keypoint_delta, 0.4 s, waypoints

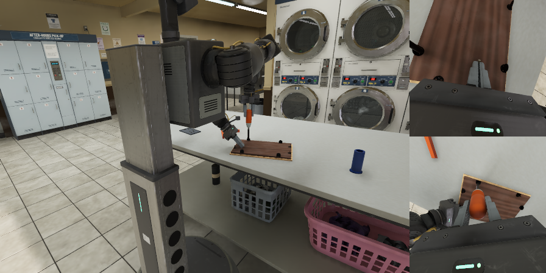R 246 311 1267, 0 100 0, 99 0 15, 34. L 189 461 1159, 62 75 -25, -37 0 -93, 2. Base. Camera 492, -2 32 95, 100 5 0

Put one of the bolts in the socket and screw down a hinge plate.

R499505501510500500491500497 L500503500501500505498500497 B500500500
